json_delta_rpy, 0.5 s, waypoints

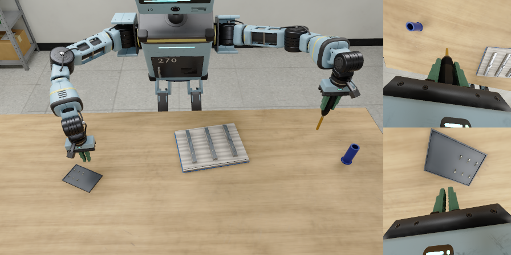R 584 -407 834, 0 0 -100, 11 -99 0, 8. L 547 595 1080, 0 0 -100, 1 -100 0, 30. Base. Camera 1385 19 1871, -68 3 -73, 4 100 0

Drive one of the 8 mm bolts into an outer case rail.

{"right": {"position": {"x": 41.8, "y": -28.5, "z": -26.2}, "rotation": {"roll": -0.1, "pitch": -0.1, "yaw": -37.0}, "grip": 0.08}, "left": {"position": {"x": -0.2, "y": -0.2, "z": 1.3}, "grip": 0.00}, "base": {"forward": 0.0, "left": 0.2, "turn_left": 0.0}}
